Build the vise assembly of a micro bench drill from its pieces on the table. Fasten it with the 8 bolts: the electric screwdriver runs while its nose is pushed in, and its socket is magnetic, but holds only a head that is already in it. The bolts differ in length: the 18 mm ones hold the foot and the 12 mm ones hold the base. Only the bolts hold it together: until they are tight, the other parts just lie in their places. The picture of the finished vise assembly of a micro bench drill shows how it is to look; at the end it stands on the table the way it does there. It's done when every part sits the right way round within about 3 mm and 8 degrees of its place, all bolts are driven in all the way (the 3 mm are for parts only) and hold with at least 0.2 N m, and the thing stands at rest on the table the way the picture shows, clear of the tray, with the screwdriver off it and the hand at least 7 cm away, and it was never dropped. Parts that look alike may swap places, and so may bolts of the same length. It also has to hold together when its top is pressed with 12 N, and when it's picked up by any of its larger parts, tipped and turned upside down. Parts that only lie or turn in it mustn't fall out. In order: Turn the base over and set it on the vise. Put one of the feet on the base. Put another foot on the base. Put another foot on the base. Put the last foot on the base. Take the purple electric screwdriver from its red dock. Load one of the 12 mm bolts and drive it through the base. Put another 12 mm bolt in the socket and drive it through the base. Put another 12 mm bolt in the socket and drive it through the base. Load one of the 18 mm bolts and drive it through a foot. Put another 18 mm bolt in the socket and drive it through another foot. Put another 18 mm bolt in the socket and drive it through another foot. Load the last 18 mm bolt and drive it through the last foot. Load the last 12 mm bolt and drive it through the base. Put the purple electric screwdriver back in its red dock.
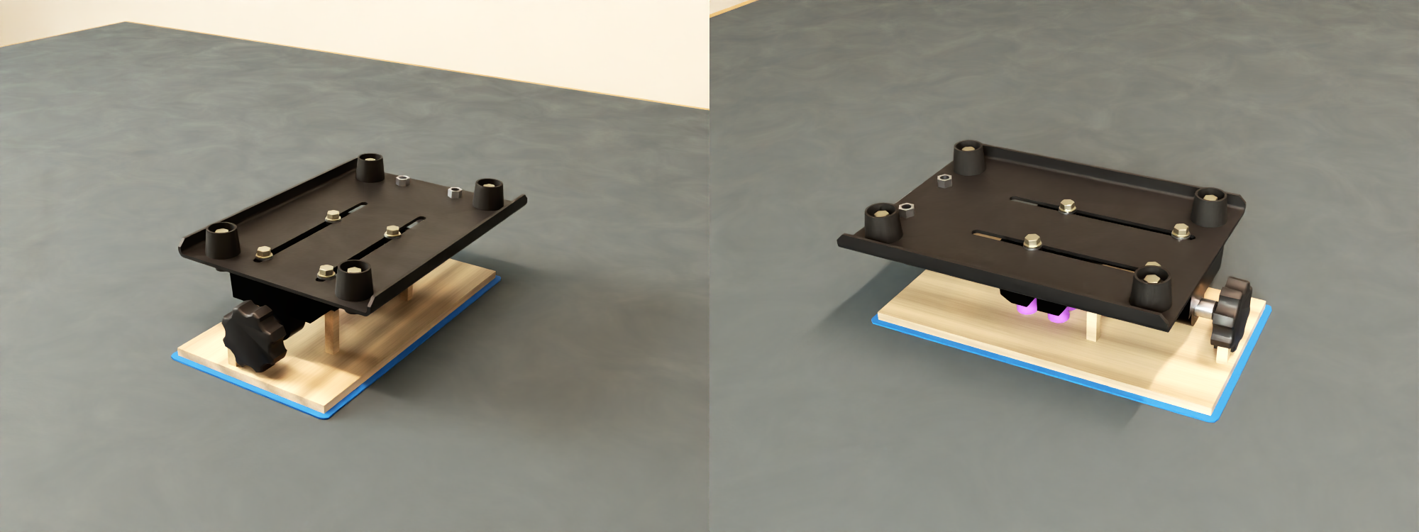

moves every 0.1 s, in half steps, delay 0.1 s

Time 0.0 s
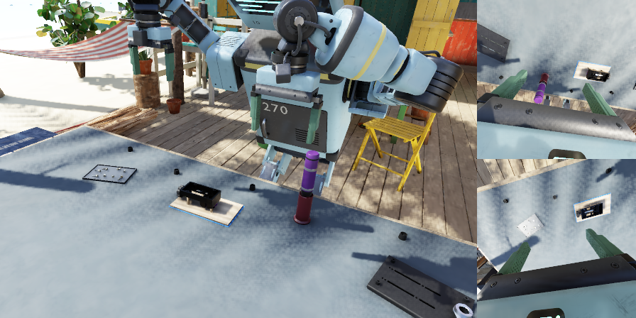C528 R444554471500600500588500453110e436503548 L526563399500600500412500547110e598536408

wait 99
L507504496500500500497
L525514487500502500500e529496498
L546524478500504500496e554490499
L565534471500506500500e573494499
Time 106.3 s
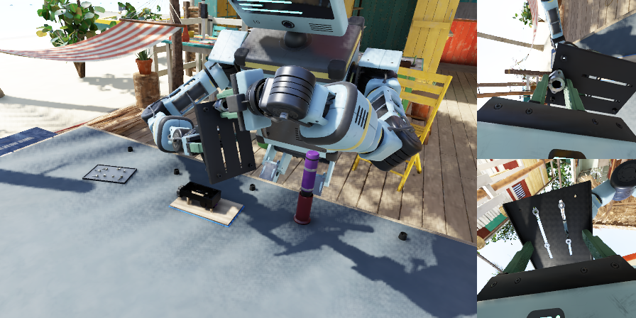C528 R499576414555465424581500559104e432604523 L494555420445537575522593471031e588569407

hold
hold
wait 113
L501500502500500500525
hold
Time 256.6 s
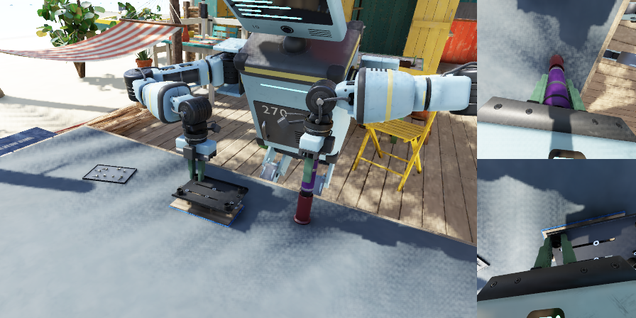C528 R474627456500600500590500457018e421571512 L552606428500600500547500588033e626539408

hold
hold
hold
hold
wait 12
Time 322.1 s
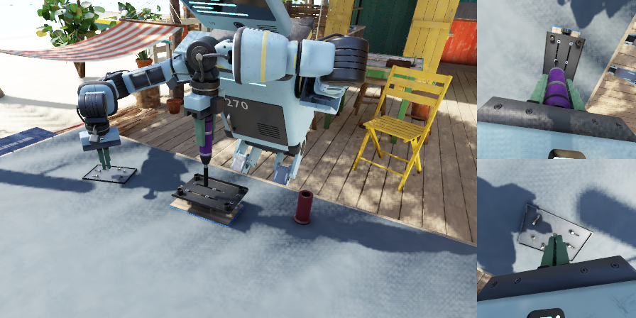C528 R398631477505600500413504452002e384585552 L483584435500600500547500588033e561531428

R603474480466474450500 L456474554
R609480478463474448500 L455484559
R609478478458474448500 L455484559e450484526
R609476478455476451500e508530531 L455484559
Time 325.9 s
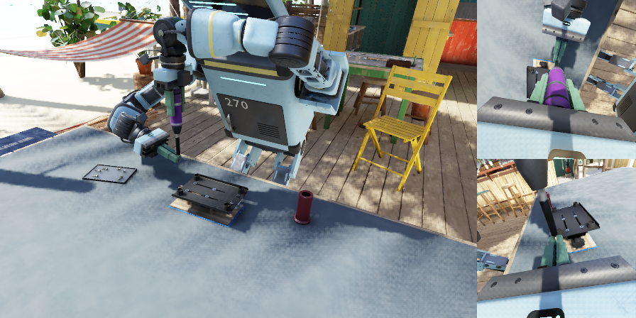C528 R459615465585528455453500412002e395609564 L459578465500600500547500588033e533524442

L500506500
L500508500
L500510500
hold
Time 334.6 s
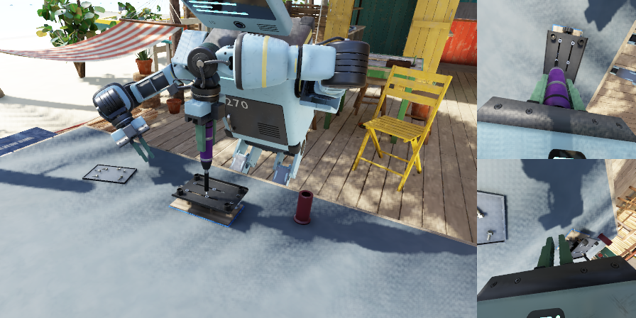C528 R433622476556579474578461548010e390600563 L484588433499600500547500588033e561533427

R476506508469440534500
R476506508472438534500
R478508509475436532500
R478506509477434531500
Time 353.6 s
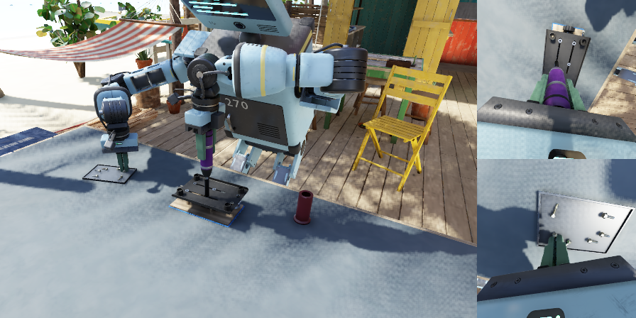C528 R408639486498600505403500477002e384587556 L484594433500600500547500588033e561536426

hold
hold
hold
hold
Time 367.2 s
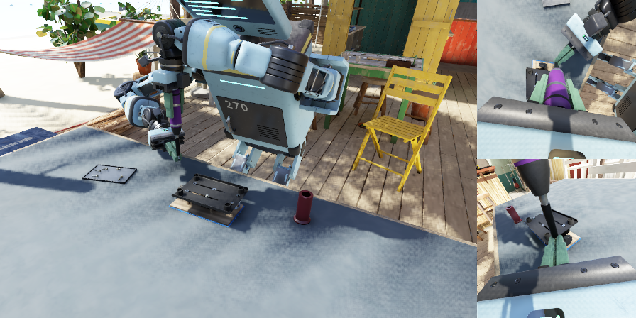C528 R459615465550528418415500447002e389600574 L458579466499600500547500588033e530538438

hold
R500498500499500498514
R500498500499500498509
L501502502
L500496500501500502500
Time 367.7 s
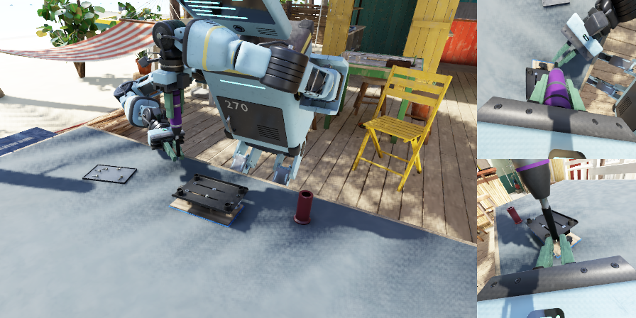C528 R459614465551528418415500447012e389600574 L458580466499600500547500588033e530538438

L500494500
hold
L498494501
hold
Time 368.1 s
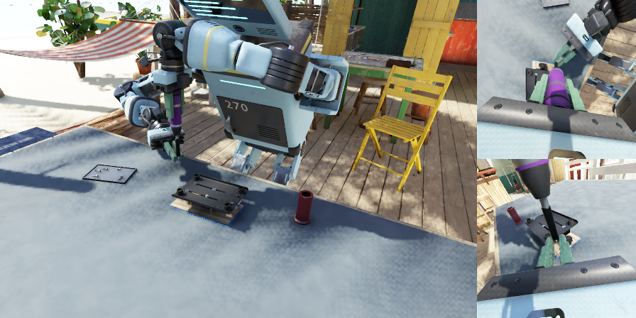C528 R459614465551527418415500447012e389600574 L458580466499600501547500588033e530538438

L502494496
L515492479
R498500504 L528492459
R486502518506498501500 L546504445
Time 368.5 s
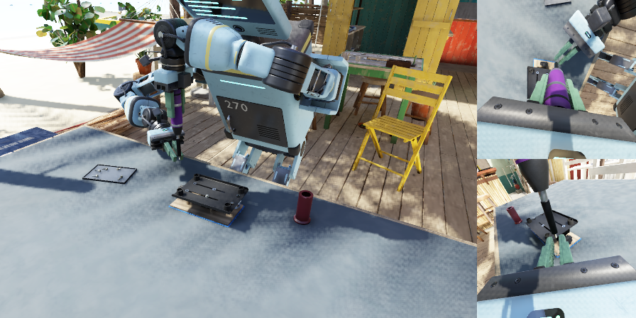C528 R459615465551528418415500447011e389600574 L460578463499600501547500588033e531538437

R474504533512498500500 L555516444e562510463
R475504528512500497500 L540516463
R482504513512500497500 L518508484
R487506506515500498500 L507506493
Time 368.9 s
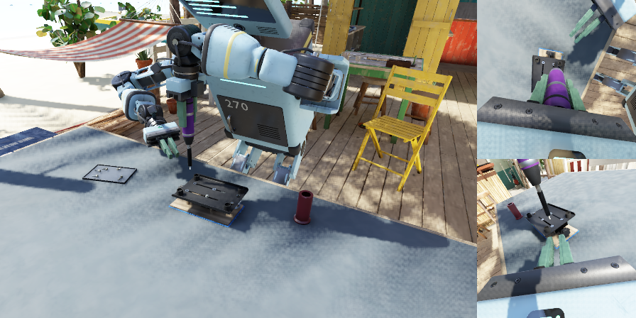C528 R455615470551533421415505447011e386591579 L470581453498600501547500588033e542540430

R486506504516500499500 L507504493
R488504503513500499500 L507504493
R489504505513500499500 L507502493
R487504506515500498500e491480494 L508504495
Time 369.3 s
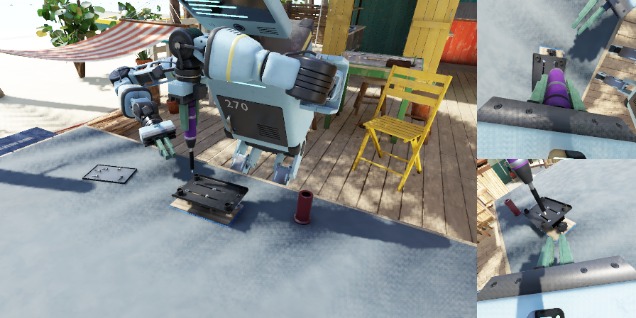C528 R452616471552541425415512448011e384586579 L471583451499600501547500588033e544541429

R487504506515500498500 L508504495
R490504504513500499500e492472491 L507504493e508498497
R489504505513500499503e489454486 L507500493
R486504504513500499500e490454488 L507504496
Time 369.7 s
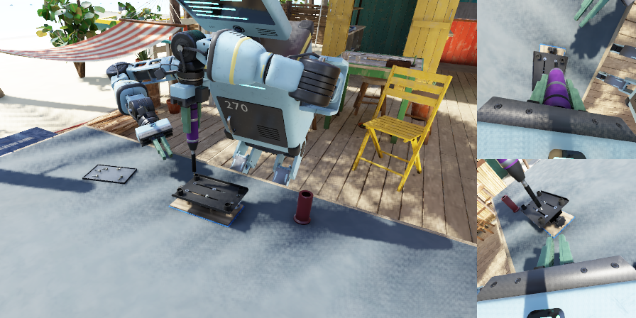C528 R449617472552548430416518450011e383581577 L473584450499600501547500588033e546543428

R488502503512500500497e494464490 L503504498
R490502504510502501500e496468490 L500502500
R495504503511502498500e494466487 L500504500
R497502502511500498500e494456480 L500502500
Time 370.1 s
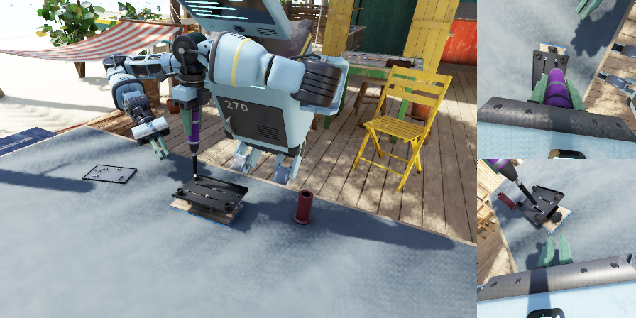C528 R447618473552554434415523453010e381572575 L473585450499600501547500588033e547543428

R490502504510500501500e495448482 L500502500
R486502504510502501500e499454487 L500502500
R488504503510502501500 L500504500
R492504503510502501500 L500502500
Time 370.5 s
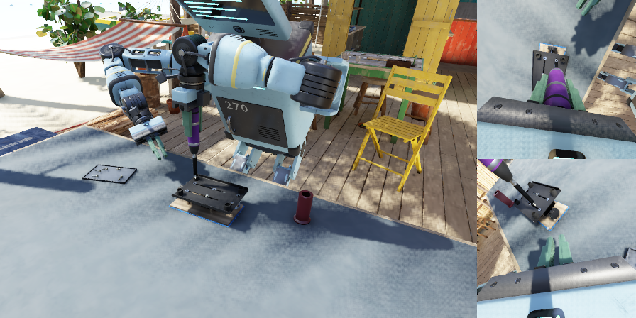C528 R444619474552558437415527455010e380563572 L473586449499600501547500588033e547544428

R496506505510502501500 L500504500
R498500501 L500502500
L500502500
L500502500
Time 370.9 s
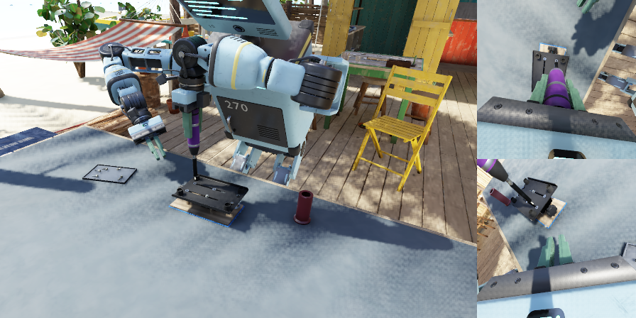C528 R444619474551562440414529458010e380561571 L473587449499600501547500588033e547544428

L500502500
L500502500
L500502500
hold
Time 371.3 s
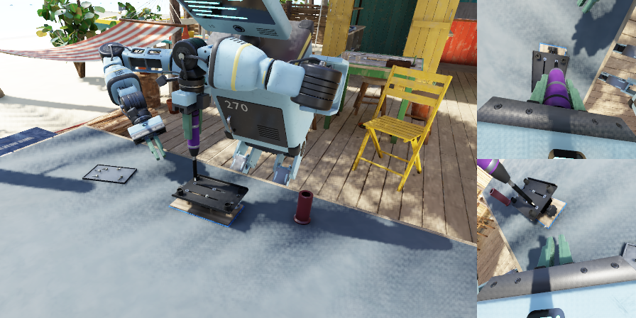C528 R444619474551562440414529458010e380561571 L473588449499600501547500588033e547545427

hold
hold
hold
hold
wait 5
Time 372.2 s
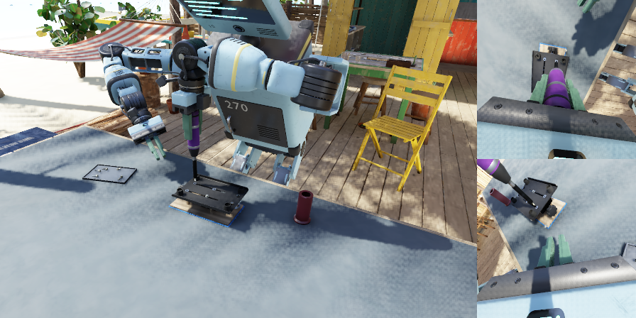C528 R444619474551562440414529457010e380561571 L473588449499600501547500588033e547545427

hold
hold
hold
hold
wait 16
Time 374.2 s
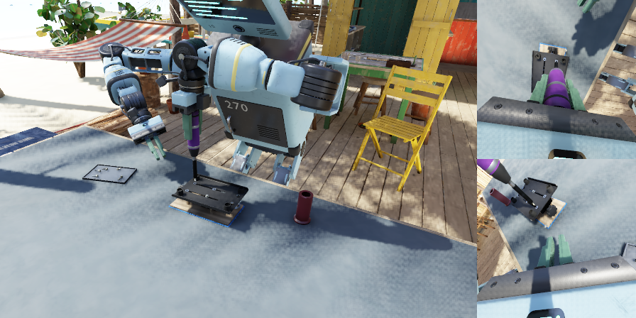C528 R444619474551562440414529457010e380561571 L473588449499600501547500588033e547545427

hold
hold
hold
hold
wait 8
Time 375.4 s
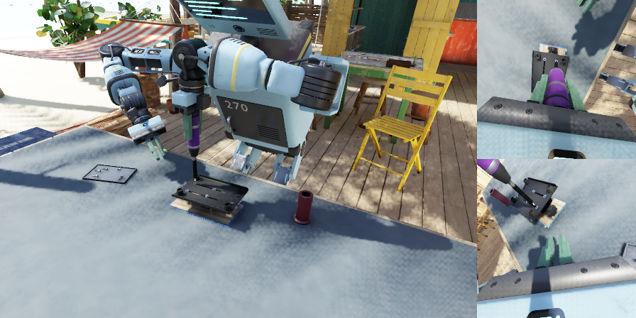C528 R444619474551562440414529457010e380561571 L473588449499600501547500588033e547545427

hold
hold
hold
hold
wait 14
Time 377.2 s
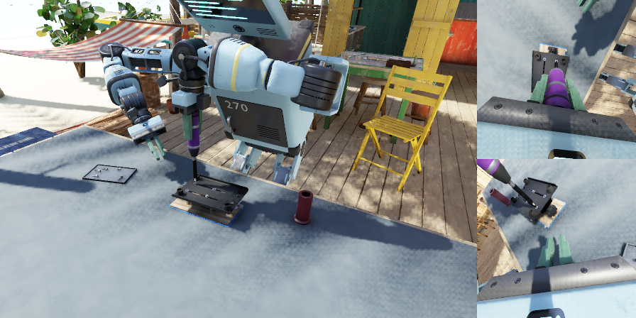C528 R444619474551562440414529457010e380561571 L473588449499600501547500588033e547545427

hold
hold
hold
hold
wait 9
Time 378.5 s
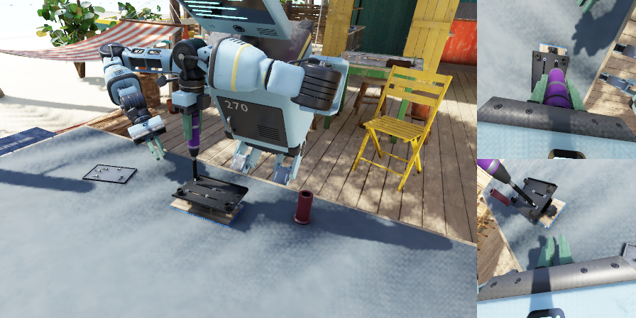C528 R444619474551562440414529457010e380561571 L473588449499600501547500588033e547545427

hold
hold
hold
hold
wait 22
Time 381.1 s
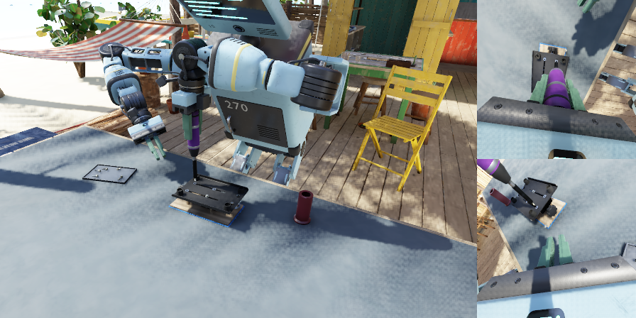C528 R444619474551562440414529457010e380561571 L473588449499600501547500588033e547545427

hold
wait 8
R498500501502500499500
R495502503509502499500e500520507
R489504505514502500500e502540511
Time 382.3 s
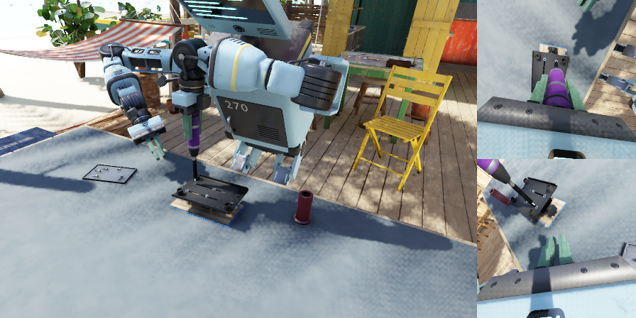C528 R443619474551562441414530458010e380561571 L473588449499600501547500588033e547545427

R485506507516502499500e503548512
R481506507516504499500e503534508 L500496500
R479508508520504502500
R463508512540508503500e498502482
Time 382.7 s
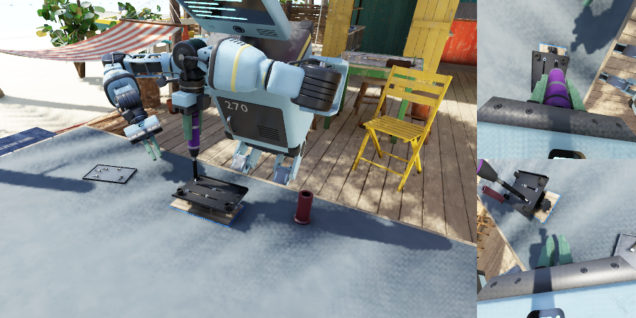C528 R440621476550569448413535464010e380570573 L473589449499600501547500588033e547545427

R442514520560514505500
R431520529569518508500 L500500500
R428518531571522512500
R427516530573524518500
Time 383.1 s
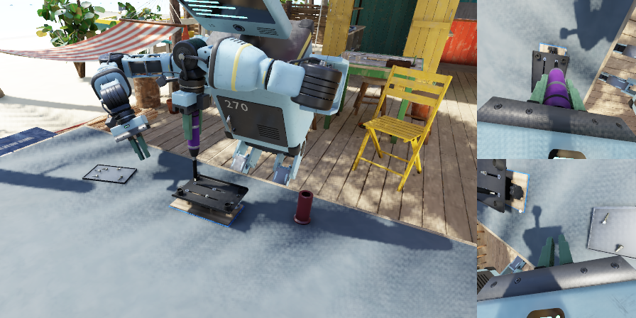C528 R427624481542588478409541492010e380569567 L473588449499600501547500588033e547545427

R427514530570524525500e502480428
R428510529565524528500
R432510527560524531500
R443516522550520530500e509484440
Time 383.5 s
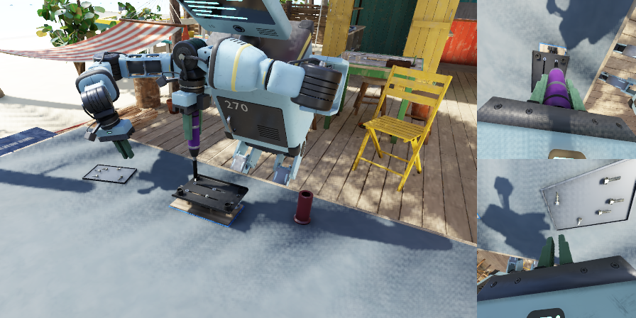C528 R411627487525595519406520526010e380566553 L473588449499600501547500588033e547545427

R456524516537514524500
R475528509520508513500
R490530504506502506500
R498520501
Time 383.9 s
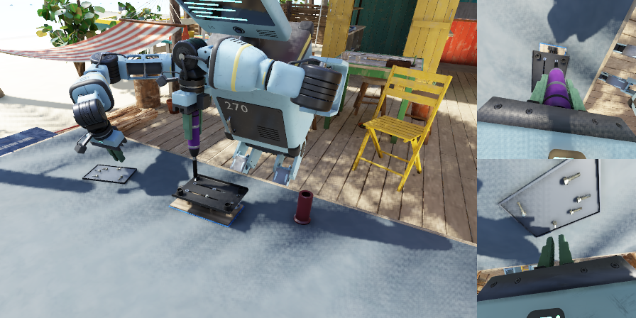C528 R404632490515591538407500537010e382565544 L473588449499600501547500588033e547545427

hold
hold
hold
hold
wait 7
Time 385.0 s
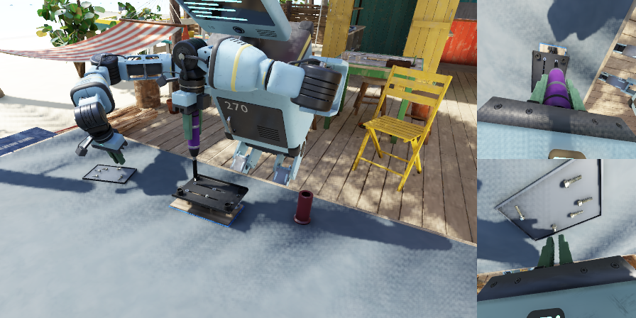C528 R404633490514592538407500536010e382566543 L473588449499600501547500588033e547545427

hold
hold
hold
hold
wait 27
